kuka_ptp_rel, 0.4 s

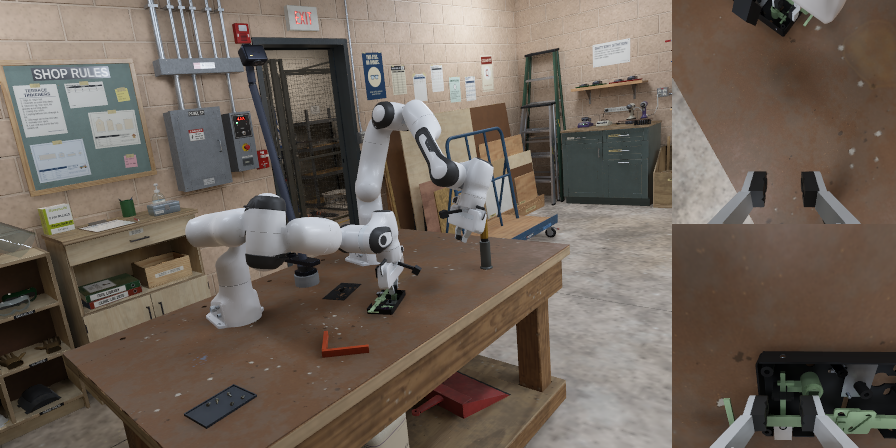R joints 156 -82 -106 120 -92 71 73, 421 51 34, 2 2 -100, 40 -92 -2, 26. L joints -44 18 47 129 10 50 -123, 560 286 170, -20 -34 -92, -87 50 0, 28. Camera 1510 -1163 643, -73 66 -21, 69 72 -13

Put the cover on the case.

R: PTP_REL {A1 -0.20, A2 0.37, A3 0.55, A4 0.25, A5 0.54, A6 0.29, A7 -0.05}
